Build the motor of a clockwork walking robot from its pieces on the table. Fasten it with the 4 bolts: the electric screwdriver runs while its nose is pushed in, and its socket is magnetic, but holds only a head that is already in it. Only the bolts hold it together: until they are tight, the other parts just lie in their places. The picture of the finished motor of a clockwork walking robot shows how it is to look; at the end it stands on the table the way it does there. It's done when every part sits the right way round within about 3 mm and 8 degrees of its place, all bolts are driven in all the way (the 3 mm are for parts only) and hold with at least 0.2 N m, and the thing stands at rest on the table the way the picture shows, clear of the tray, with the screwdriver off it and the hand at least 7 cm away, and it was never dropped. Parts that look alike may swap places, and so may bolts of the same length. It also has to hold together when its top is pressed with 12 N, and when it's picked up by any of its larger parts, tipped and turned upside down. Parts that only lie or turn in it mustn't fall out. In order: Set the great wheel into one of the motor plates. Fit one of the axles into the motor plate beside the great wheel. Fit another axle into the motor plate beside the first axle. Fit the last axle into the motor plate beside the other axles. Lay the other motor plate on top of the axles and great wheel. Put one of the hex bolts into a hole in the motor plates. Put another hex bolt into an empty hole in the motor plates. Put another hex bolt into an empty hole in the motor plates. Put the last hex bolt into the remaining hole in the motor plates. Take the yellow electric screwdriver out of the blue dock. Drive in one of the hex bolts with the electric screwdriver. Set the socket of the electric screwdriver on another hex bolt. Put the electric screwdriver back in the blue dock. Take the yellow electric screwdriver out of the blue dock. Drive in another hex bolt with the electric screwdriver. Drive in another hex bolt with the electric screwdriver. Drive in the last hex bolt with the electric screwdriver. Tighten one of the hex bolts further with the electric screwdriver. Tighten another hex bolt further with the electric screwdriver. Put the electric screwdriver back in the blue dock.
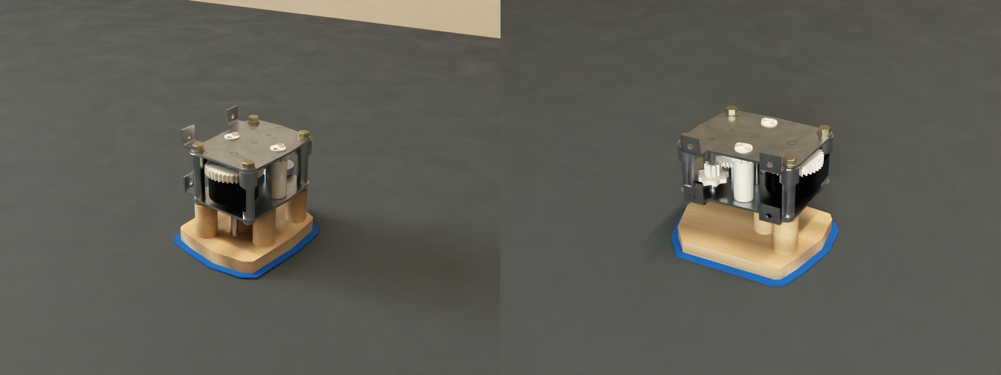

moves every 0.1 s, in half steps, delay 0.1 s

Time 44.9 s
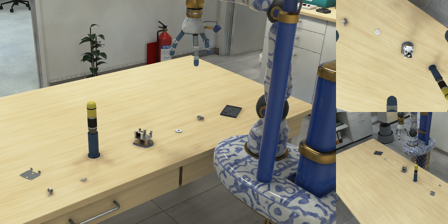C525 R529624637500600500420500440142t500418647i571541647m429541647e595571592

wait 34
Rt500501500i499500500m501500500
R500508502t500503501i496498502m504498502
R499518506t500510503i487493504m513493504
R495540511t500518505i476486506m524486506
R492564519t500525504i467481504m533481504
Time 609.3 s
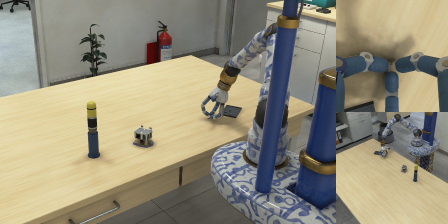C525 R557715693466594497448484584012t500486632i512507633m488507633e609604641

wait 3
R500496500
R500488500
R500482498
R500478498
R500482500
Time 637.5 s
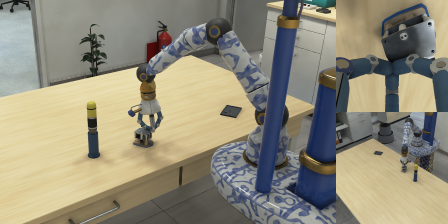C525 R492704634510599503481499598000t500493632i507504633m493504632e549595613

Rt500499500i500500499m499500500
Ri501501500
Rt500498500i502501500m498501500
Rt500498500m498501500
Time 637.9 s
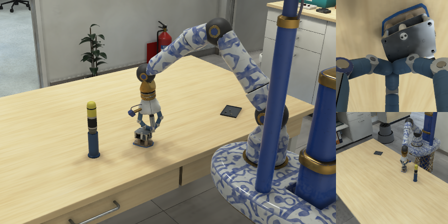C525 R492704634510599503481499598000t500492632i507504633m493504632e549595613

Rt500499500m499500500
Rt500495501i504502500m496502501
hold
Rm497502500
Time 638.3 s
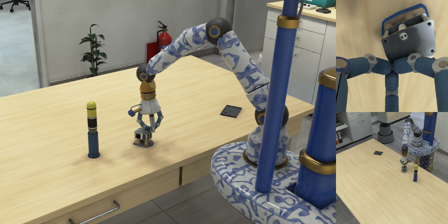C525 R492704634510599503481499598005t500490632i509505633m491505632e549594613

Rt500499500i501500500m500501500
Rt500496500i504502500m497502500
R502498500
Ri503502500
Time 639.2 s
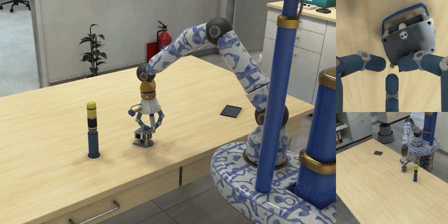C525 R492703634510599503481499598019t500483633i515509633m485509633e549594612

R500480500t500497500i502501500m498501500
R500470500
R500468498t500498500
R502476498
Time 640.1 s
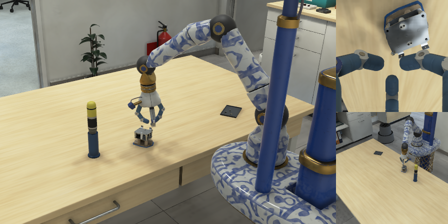C525 R492696634510599503481499598023t500480633i517510633m483510633e552591611

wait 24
R503500503500498500500
R512500511
R526498522500496502500
R543500538498492502500
R558500552498488502500
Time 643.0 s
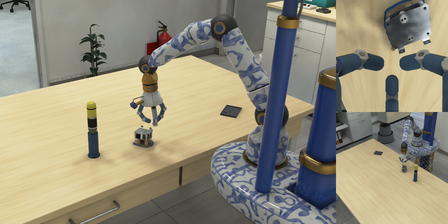C525 R494696636510599503479499598023t500480633i517510633m483510633e554590611

R572500563498486502500
R579500569498484502500t500501499i499499499m501499499
R579500571498484502500t500505497i494497496m506496496
R579500571498484502500t500509495i488493492m512493492
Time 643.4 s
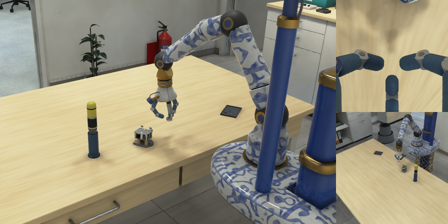C525 R509696649508600502469500595023t500480633i517510633m483510633e563588615

R581500571500484502500t500512493i484491488m516491488
R581500571500486502500t500509495i488493492m512493492
R581500569498486500500t500495505i507504507m493505507e545504528
R579500569498484500500i506504507m494504507
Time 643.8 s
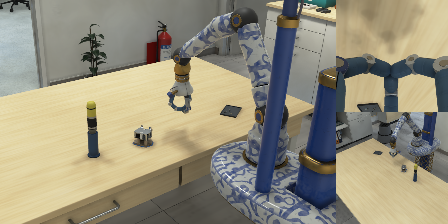C525 R526696664505600502458501591000t500490627i507503626m493503625e573587620

R579500569500484502500t500496505m494504506
R579500569500484502500
R579500569500484502500
R579500571500486502500
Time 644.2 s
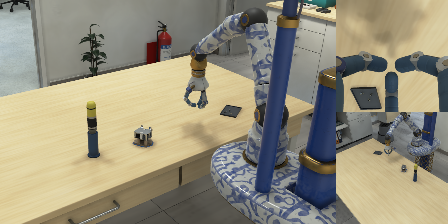C525 R543696679504600501447502585012t500485633i512507632m488507632e582588626

R579500571500486502500
R579500569500484502500t500501499i499500499m501500499
R581500571500484502500t500504498i496498498m504498498
R581500571500484502500t500506496i493496495m507496495e546532535
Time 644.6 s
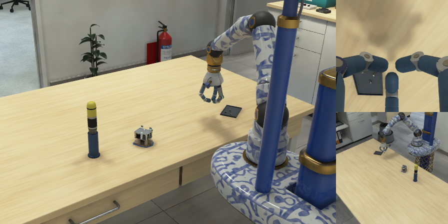C525 R560696694502600500438501578012t500486633i512507632m488507632e591592632

R579502569500484500500t500507496i491495494m509495494
R574510565502486500500t500498502i502501502m498501502
R563526557502488502500
R548544543502492502500
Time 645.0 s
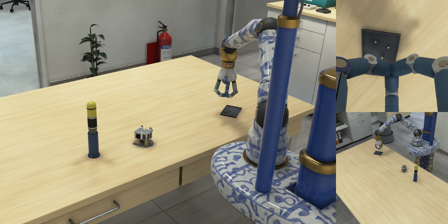C525 R577697709501600499429501571001t500491630i507503629m493504629e600600640

R524558522502496500500t500499501
R505560505
R500546500
R500526500
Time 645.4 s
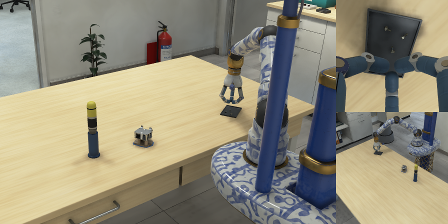C525 R584709715500600499426500568009t500487633i511506632m489506632e603608646

R498512498500500500500
R498502500
hold
hold
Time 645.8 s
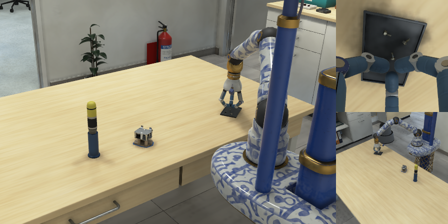C525 R584712715500600499426500568009t500488633i511506632m489506632e603610647

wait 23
R500502500500498500500
R500506500500494500500
R500510500500488500500
R498516498500484500500
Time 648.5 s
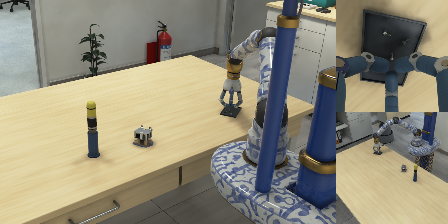C525 R584713715500600499425500566009t500488633i511506632m489506632e603610647

R498518498500484500500
R500518498500490500500
R500516500500496500500
R500512500
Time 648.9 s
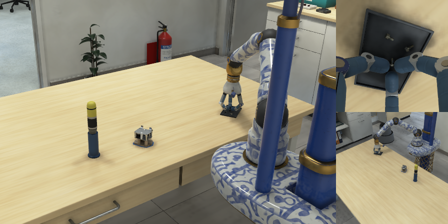C525 R583716714500600499419500558009t500488633i511506632m489506632e604612648

R500506500
hold
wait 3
Rt500504500i497499500m503498500
R500502500t500505500i496498500m504498500
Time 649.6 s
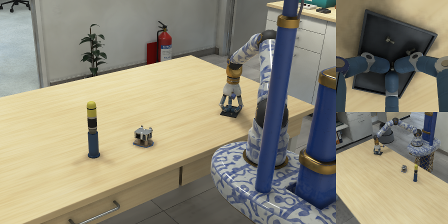C525 R583718714500600499418500558009t500488633i511506632m489506632e603613648

Rt500505500i496498500m504498500
Rt500505500i496498500m504498500
Rt500501499i498499499m502499499
Rt500502497i496498496m504498496
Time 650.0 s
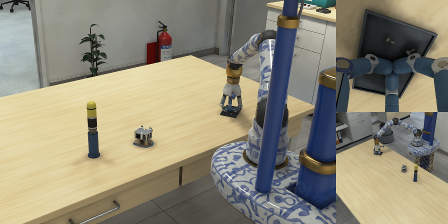C525 R583718715500600500418500558001t500493633i508505633m492505633e603613648

Rm504497496
Rt500502498
Ri497498498m503498498
hold
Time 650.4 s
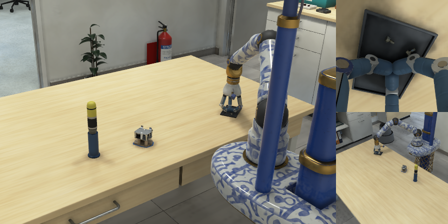C525 R583718715500600499418500558001t500492631i508504632m492504632e603613649

hold
hold
R500496500
R500488500
R500484500
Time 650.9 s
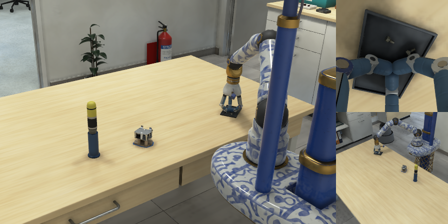C525 R583718715500600499418500558001t500492632i508504632m492504632e603613648

R500482500
R500488500
Rm504498497
hold
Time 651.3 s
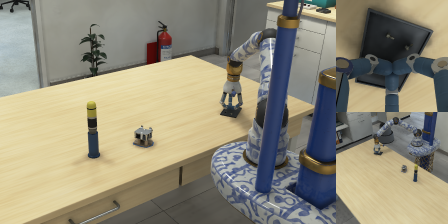C525 R583715715500600500418500558001t500492632i508504632m492504632e603611647

hold
hold
hold
Rt500502499
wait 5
Rm503497497
hold
hold
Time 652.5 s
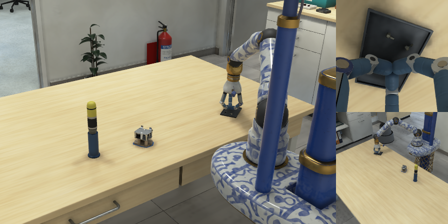C525 R583715715500600499418500558001t500492632i508504632m492504632e603611647

hold
hold
hold
R500498500
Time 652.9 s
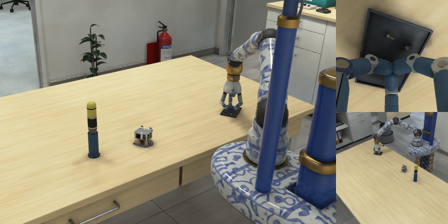C525 R583715715500600499418500558001t500492632i508504632m492504631e603611647

R502494498500506500500m503498498
R507492495500518500500m503499498
R514494491500534500500
R519498490500546500500e504488491
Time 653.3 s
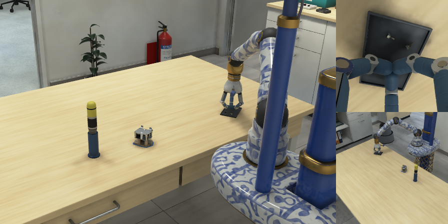C525 R584714714500600499424500565001t500492632i508504632m492504631e603610647

R521498488500556500500i496499497
R526500485500564500500
R526498483500566500500
R528498486500566500500
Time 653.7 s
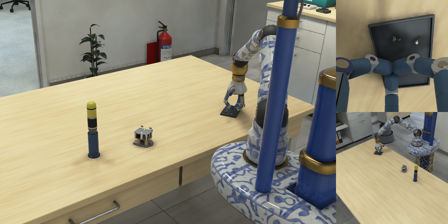C525 R589714711500600500459500591001t500492632i508504632m492504631e603607645

R528500486498564500500
R526500485498564500500
R526500483500564498500i497498497
R526498483500566498500
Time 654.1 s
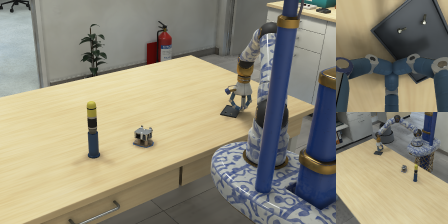C525 R595714708500600499507501600001t500492632i507505632m492504631e602604643

R528500486500564500500
R528500486500564500500m503499499
R526500485500564500500
R526500485500564500500e499492494
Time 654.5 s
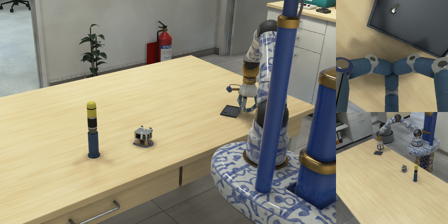C525 R601714705500600500553500585001t500492632i508504632m492504631e600602641

R528500484500566500500
R528500484500566500500
R526500485500564500500
R525500487500564500500
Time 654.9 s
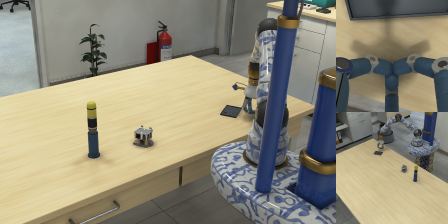C525 R607714701500600500587500550001t500492632i508504632m493504632e600600639

R524502485498562500500
R521508486498554500500
R516518491500538498500i496497497
R509522496500522498500
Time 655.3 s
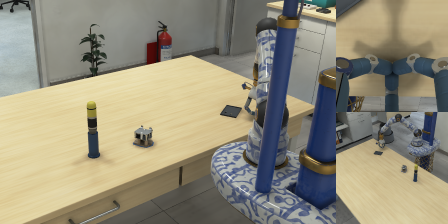C525 R612715699500600500600500509001t500492632i508504632m493504632e598599639

R502518498
R500512500
hold
hold
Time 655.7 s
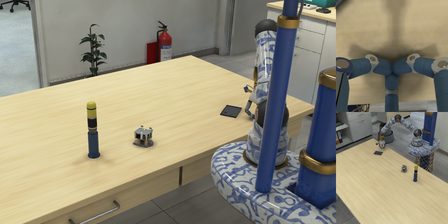C525 R613719698501600500600499503001t500492632i508504632m493504632e598601640

hold
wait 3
Rt500501499i498499498m501499499
Rt500501500i499500500m501500500
Rt500499500i501500500m499500500
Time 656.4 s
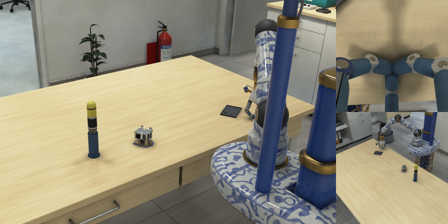C525 R613719698501600500600499503001t500492632i508504632m493504631e598601641

Rt500498500i502501500m498501500
Rt500497500i503501500m498501500
Rt500497500i503502500m497502500
Rt500496500
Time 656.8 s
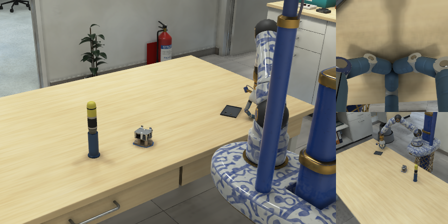C525 R613719698501600500600499503005t500490632i510505632m491505632e598601641

hold
Rm499501501
Rm499501501
R500496500
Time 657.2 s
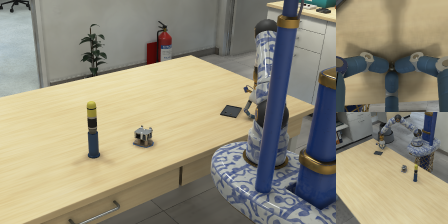C525 R613719698501600500600499503010t500487632i511506632m489506632e598601641

R500492498
R500488498
R500486500
R500488500
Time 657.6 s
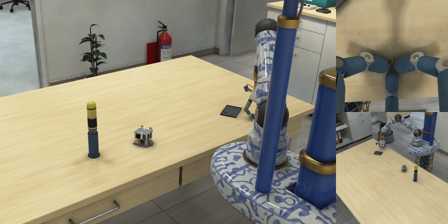C525 R613717698501600500600499503011t500487632i511506632m488507632e598600640

hold
hold
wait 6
R500500500502498502500
R500500500503494503500
